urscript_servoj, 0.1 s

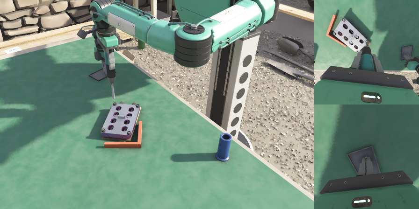R joints 43 65 -70 119 -118 79 -132, 438 -327 775, 0 0 -100, -8 100 0, 1. L joints 87 15 -86 95 87 -93 -110, 550 -29 985, -1 0 -100, -16 -99 0, 34. Torso joints 636. Base. Camera 975 887 1527, -46 -66 -59, -82 57 0
servoj([0.7577, 1.1340, -1.2248, 2.0723, -2.0558, 1.3752, -2.3003]) # right
rq_move(252) # right
servoj([1.5187, 0.2563, -1.5094, 1.6539, 1.5210, -1.6206, -1.9138]) # left
rq_move(177) # left
set_torso([0.636])
set_base([0.000, 0.000, 0.0000])

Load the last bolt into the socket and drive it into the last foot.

rq_move(255) # right
servoj([1.5209, 0.2547, -1.5097, 1.6537, 1.5216, -1.6237, -1.9131]) # left
rq_move(199) # left
set_base([0.000, 0.000, 0.0001])
